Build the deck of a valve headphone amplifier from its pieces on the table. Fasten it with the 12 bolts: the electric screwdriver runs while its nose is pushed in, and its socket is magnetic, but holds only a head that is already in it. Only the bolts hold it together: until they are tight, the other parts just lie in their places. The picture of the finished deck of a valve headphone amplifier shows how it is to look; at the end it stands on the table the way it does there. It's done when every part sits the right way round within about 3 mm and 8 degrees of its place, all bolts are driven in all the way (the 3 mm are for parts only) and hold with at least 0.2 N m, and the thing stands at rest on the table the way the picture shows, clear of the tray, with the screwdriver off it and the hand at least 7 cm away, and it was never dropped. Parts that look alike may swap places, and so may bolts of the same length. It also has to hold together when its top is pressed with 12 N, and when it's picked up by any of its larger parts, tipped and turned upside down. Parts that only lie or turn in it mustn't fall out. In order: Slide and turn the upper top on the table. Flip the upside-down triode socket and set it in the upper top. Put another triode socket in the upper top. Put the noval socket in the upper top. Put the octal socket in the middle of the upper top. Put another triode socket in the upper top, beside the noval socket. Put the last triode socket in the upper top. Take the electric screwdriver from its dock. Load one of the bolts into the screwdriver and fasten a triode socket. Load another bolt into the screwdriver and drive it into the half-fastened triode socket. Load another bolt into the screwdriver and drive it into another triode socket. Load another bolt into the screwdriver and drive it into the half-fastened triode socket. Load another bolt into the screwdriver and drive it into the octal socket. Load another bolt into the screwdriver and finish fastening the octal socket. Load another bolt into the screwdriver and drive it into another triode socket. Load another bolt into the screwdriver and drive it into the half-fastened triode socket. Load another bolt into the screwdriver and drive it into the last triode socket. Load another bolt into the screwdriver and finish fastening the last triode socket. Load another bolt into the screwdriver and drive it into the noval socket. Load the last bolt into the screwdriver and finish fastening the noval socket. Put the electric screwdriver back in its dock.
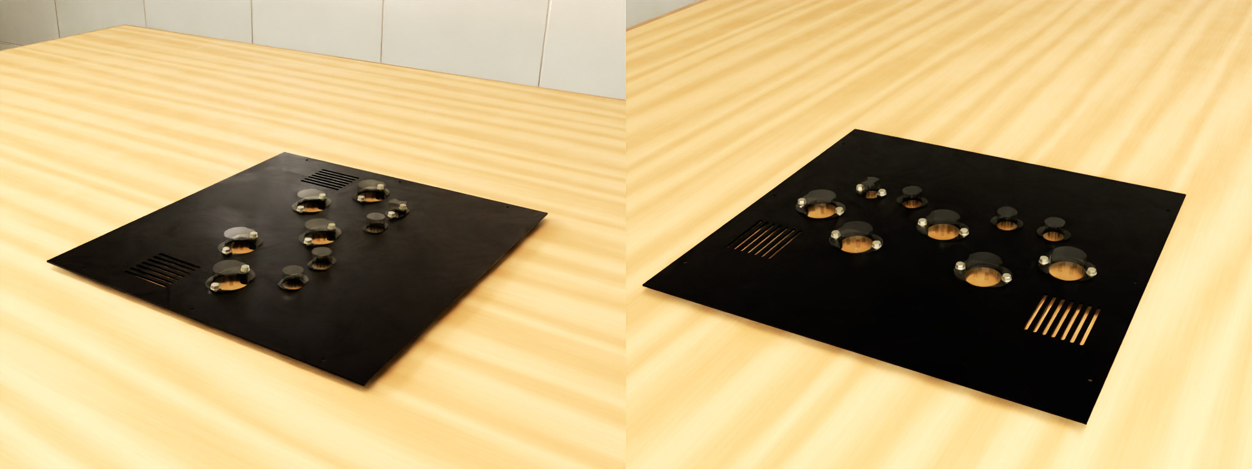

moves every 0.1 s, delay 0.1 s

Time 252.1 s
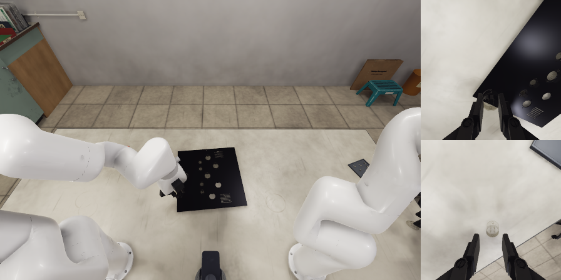C549 R691691315500600500567500574037e603572310 L469686340511599501578491561024e402564278

L557498508504527498500
L555501508504526498500
L553504509504525498500
L538513506503520499500
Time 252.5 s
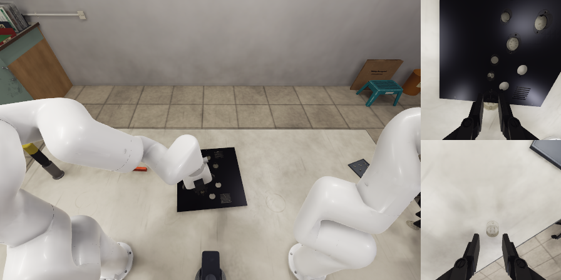C549 R691691315500600500567500574037e603572310 L491686343513599501595487528024e418563288

L521521504502514499500
L505525501501508499500
L500522501
L499514501
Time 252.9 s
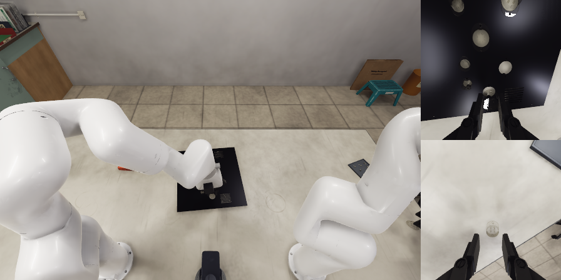C549 R691691315500600500567500574037e603572310 L499693344514599501599486509024e432565293

hold
hold
hold
hold
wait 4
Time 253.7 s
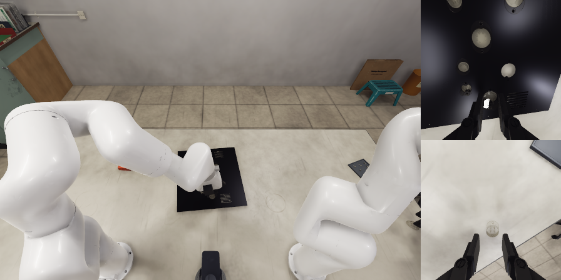C549 R691691315500600500567500574037e604572310 L499696344514599501599485509024e435566294

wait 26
L500501499
L501504498500499500500
L502506498
L502505498
hold
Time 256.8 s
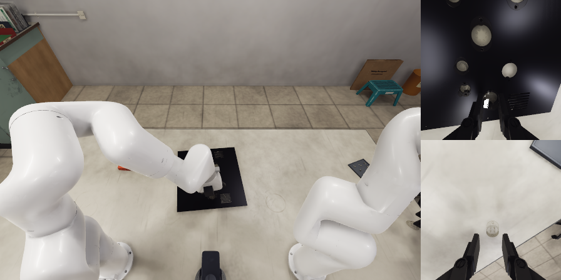C549 R691691315500600500567500574037e604572310 L499698344514599501598485510024e436566295

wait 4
L499500500
L498500500500500501500
L497500500
L498500500500500501500
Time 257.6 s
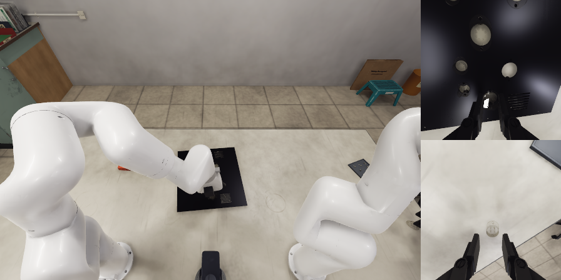C549 R691691315500600500567500574037e604572310 L499698344514599501598486510024e436567295

hold
hold
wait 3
L500501499499500502500
L502502499498500506500
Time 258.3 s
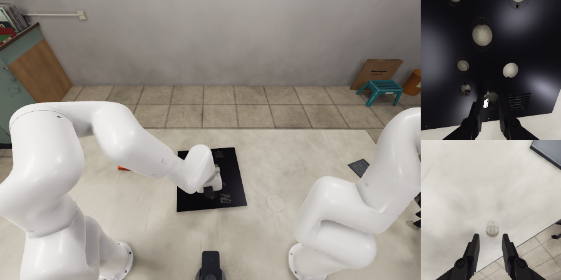C549 R691691315500600500567500574037e604572310 L499698344513599501599486510024e436566295

L503502499498500510500
L502502500499500510500
L501501500500501506500
hold
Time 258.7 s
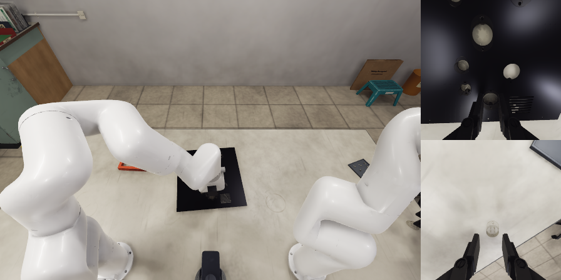C549 R691691315500600500567500574037e603572310 L499698344502600500599498511024e439568295

L500501500
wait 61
L500501500500500500515
hold
L500500500500499500511
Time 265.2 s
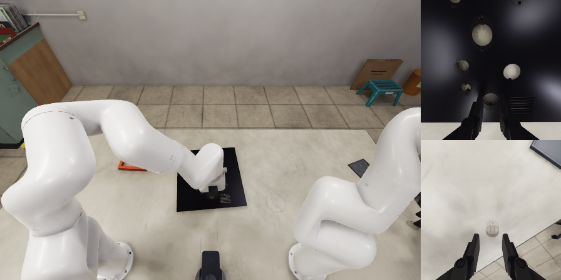C549 R691691315500600500567500574037e604572310 L499698344501600500600499510024e440568295

L501498500
L501489501
L501478502500499500500
L493469503500495500500
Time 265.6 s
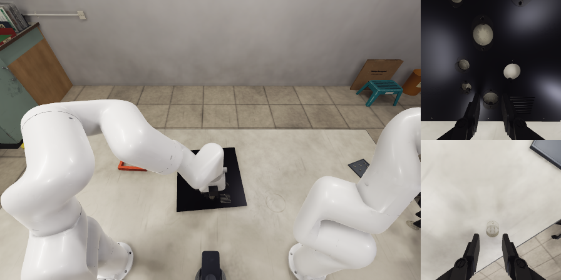C549 R691691315500600500567500574037e603572310 L499697344501600499599500511036e439567295

L479466502500490500500
L464466505500486500500
L455471506500485501505
L452476506499486501503
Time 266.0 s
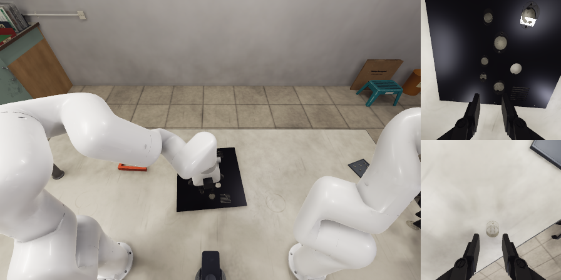C549 R691691315500600500567500574037e604572310 L492684345501600500597499523036e424564291

L449478506499485501500
L449478507500485500500
L446480507500485501500
L447480508499486501500
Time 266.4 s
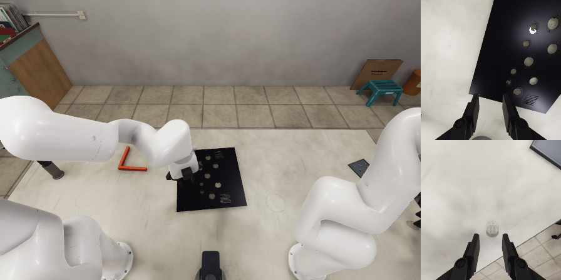C549 R691691315500600500567500574037e604572310 L472674348501600500591499542039e404564282

L448478509499486501500
L450477509500485501504
L450479508500485501500
L450480509499485501500
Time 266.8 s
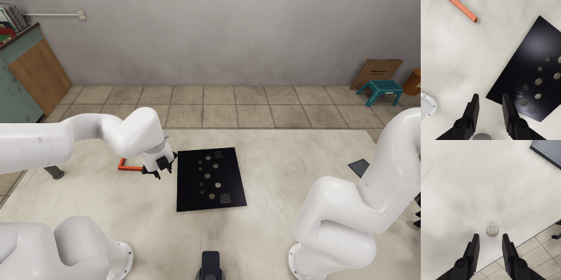C549 R691691315500600500567500574037e604572310 L451665351501600500580499560039e390568270

L449481511499486501500
L447480512499485501500e495509481
L446480511500485501500
L445480511500485501503
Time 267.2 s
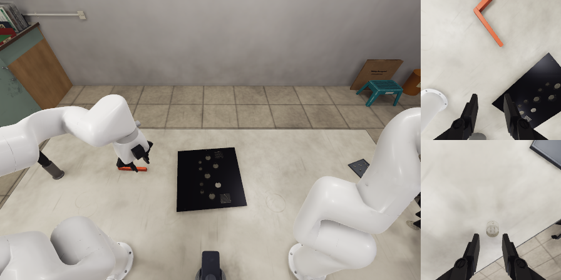C549 R691691315500600500567500574037e604572310 L430658355501600500566499575043e386573260

L446481509500485501500
L447483508499486501504
L445481508500485501500
L444483508500485501500
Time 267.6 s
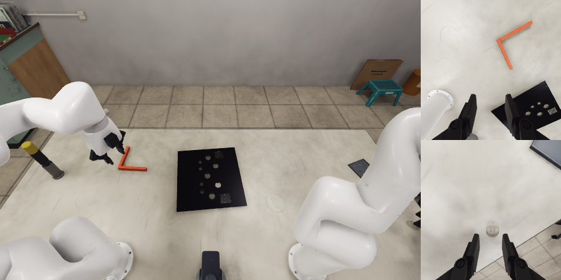C549 R691691315500600500567500574037e604572310 L409650358501600500549499587047e387575254

L446486508500486501500
L447489508499486500500
L446489509500485500505
L446489508500485501507
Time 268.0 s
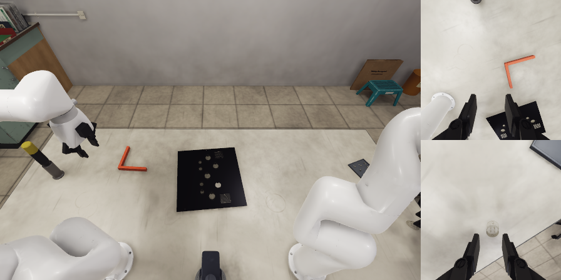C549 R691691315500600500567500574037e603572310 L386644362501600500531500595047e391573255

L445488507500485501500e505492517
L457489505500489501500
L477494502500494500500
hold
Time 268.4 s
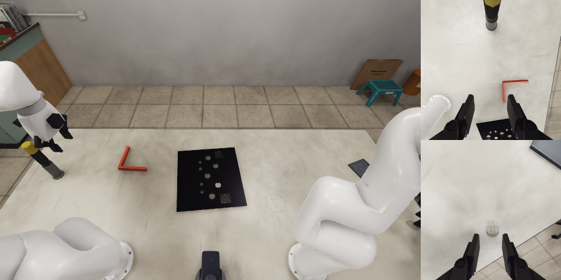C549 R691691315500600500567500574037e604572310 L365639364501600500511500599054e393570261

hold
hold
hold
hold
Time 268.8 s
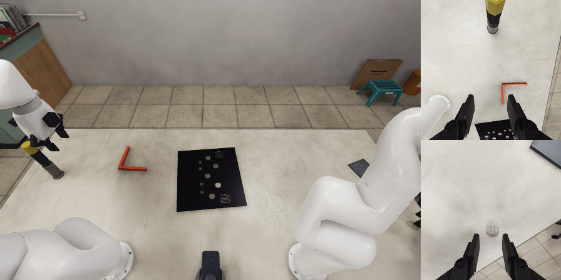C549 R691691315500600500567500574037e604572310 L364639364500600500510500600054e393569262

L500499500
L497496500500499501500
L491490501501497503500e511496503
L484484501501494505500e521492507
L478480502501492506500e528490513
